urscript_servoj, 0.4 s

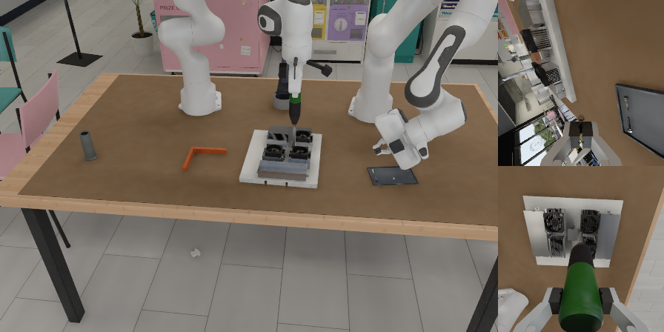R joints 17 6 32 118 -4 57 -40, 438 61 291, -1 0 -100, 100 0 -1, 37. L joints -85 40 63 148 27 39 -56, 450 341 88, 0 -83 -56, 18 55 -81, 2. Camera 1746 107 939, -80 -12 -59, -13 99 -3
servoj([0.2984, 0.1125, 0.5523, 2.0578, -0.0632, 0.9884, -0.6895]) # right
rq_move(138) # right
servoj([-1.4753, 0.6923, 1.0962, 2.5817, 0.4653, 0.6794, -0.9698]) # left
rq_move(248) # left

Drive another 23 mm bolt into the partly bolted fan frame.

servoj([0.2989, 0.1132, 0.5521, 2.0626, -0.0661, 0.9803, -0.6880]) # right
rq_move(255) # right
servoj([-1.4387, 0.7014, 1.0494, 2.5508, 0.5547, 0.7635, -0.7663]) # left
rq_move(241) # left
